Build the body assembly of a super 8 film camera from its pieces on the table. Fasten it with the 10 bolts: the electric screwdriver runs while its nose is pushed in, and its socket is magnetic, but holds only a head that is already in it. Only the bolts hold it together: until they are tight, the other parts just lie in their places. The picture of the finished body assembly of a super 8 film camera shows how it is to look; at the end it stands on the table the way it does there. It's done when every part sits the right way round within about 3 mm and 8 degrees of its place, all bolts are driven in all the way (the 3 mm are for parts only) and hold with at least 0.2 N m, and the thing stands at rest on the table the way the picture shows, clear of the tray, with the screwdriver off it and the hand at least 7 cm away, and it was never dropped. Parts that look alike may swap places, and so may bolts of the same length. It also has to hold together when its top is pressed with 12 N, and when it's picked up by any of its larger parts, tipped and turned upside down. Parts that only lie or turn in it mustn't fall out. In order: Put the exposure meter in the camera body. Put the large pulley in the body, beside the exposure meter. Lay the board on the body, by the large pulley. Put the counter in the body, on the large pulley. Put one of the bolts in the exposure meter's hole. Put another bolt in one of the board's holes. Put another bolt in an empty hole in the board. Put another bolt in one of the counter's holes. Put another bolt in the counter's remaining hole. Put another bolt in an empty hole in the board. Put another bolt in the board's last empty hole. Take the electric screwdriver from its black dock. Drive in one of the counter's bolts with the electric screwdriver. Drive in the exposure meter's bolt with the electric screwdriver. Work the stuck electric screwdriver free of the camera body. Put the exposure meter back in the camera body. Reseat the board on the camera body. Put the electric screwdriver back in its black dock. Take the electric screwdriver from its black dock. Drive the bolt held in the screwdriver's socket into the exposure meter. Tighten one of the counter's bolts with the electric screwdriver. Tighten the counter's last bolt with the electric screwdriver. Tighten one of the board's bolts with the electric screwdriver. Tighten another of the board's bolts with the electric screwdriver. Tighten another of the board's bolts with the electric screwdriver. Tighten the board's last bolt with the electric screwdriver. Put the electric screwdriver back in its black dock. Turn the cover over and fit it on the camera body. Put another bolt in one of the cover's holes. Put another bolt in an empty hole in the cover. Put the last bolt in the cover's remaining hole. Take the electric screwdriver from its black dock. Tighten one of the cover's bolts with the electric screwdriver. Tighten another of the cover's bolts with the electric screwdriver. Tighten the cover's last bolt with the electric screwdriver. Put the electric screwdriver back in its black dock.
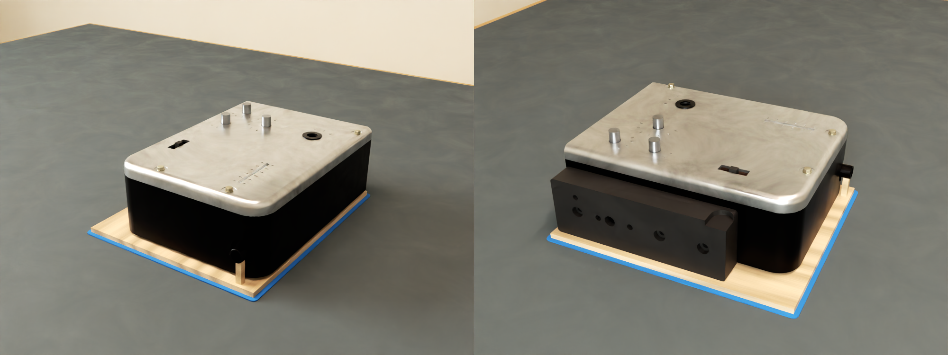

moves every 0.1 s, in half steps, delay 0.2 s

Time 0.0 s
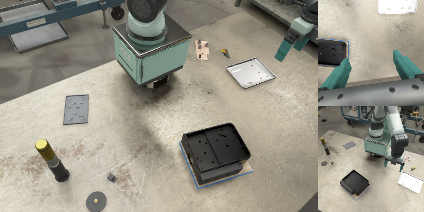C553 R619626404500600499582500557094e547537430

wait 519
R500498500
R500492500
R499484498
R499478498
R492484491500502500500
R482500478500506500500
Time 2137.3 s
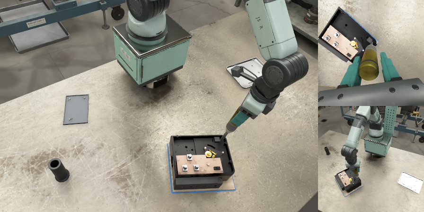C553 R573649353492599511556496582042e541546403

hold
hold
hold
hold
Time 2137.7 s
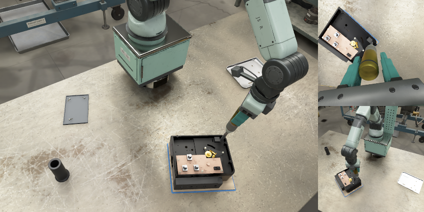C553 R573649353492599511556496582042e541546403

hold
hold
hold
hold
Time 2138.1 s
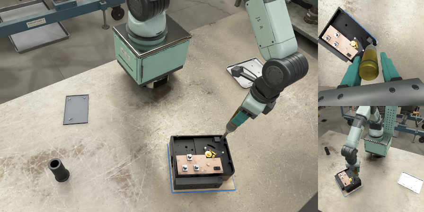C553 R573649353492599511556496582042e541546403

hold
hold
hold
hold
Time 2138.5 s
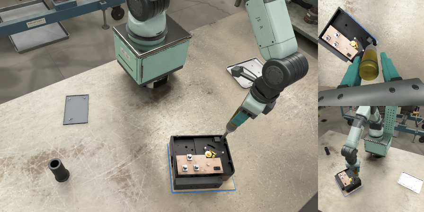C553 R573649353492599511556496582042e541546403

hold
hold
hold
hold
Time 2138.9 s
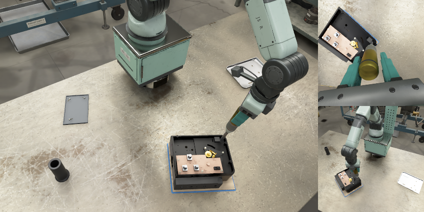C553 R573649353492599511556496582042e541546403

hold
hold
hold
hold
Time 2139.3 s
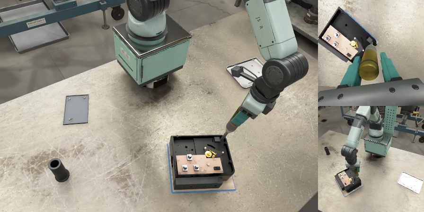C553 R573649353492599511556496582042e541546403

hold
hold
hold
hold
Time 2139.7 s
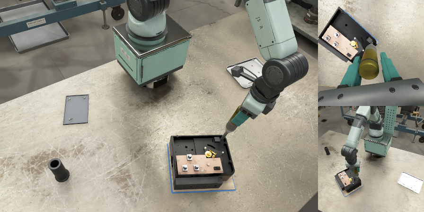C553 R573649353492599511556496582042e541546403

hold
hold
hold
hold
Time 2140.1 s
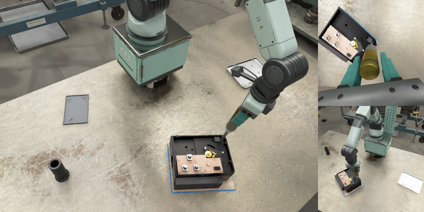C553 R573649353492599511556496582042e541546403

hold
hold
hold
hold
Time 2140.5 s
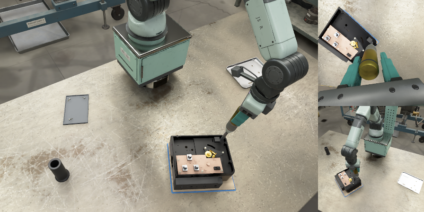C553 R573649353492599511556496582042e541546403

hold
hold
hold
hold
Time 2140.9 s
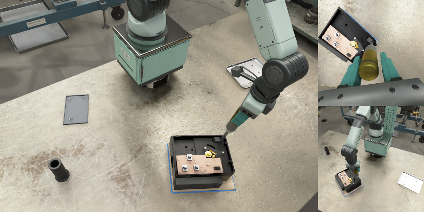C553 R573649353492599511556496582042e541546403

hold
hold
hold
hold
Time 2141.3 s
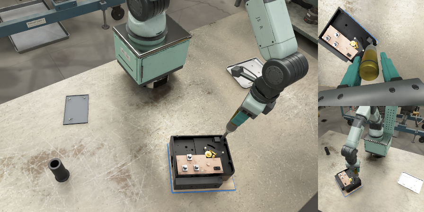C553 R573649353492599511556496582042e541546403

hold
hold
hold
hold
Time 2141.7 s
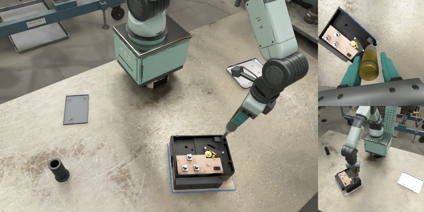C553 R573649353492599511556496582042e541546403

hold
hold
hold
hold
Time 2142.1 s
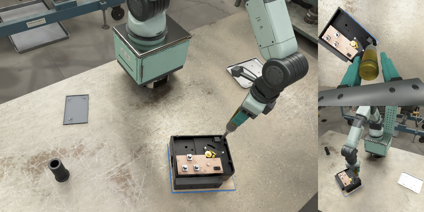C553 R573649353492599511556496582042e541546403

hold
hold
hold
hold
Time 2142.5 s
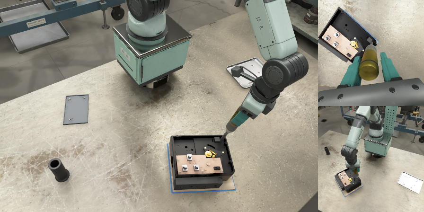C553 R573649353492599511556496582042e541546403

hold
hold
hold
hold
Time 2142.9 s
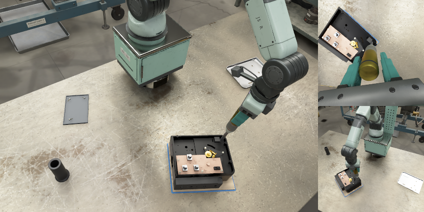C553 R573649353492599511556496582042e541546403

hold
hold
hold
hold
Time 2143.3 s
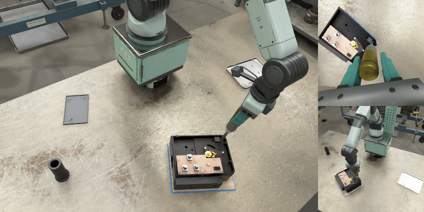C553 R573649353492599511556496582042e541546403

hold
hold
hold
hold
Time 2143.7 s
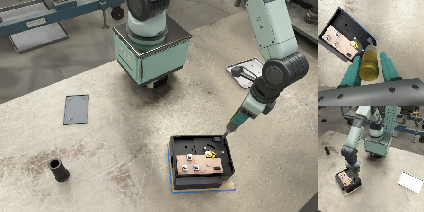C553 R573649353492599511556496582042e541546403

hold
hold
hold
hold
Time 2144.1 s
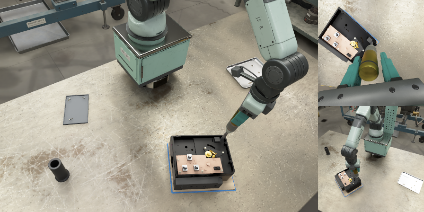C553 R573649353492599511556496582042e541546403

hold
hold
hold
hold
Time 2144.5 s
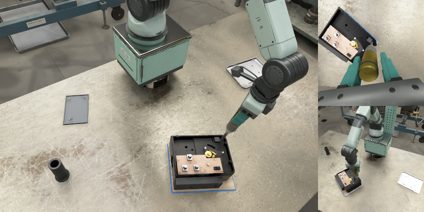C553 R573649353492599511556496582042e541546403

hold
hold
hold
hold
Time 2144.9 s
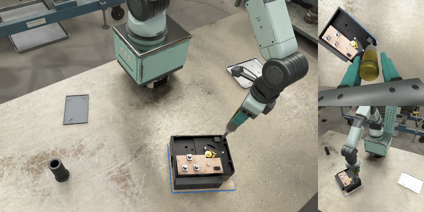C553 R573649353492599511556496582042e541546403

hold
hold
hold
hold
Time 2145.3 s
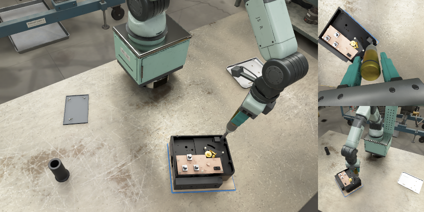C553 R573649353492599511556496582042e541546403

hold
hold
hold
hold
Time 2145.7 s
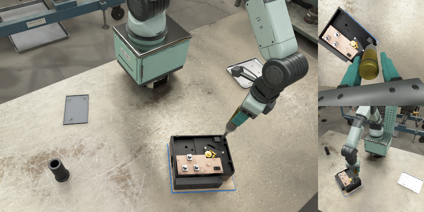C553 R573649353492599511556496582042e541546403

hold
hold
hold
hold
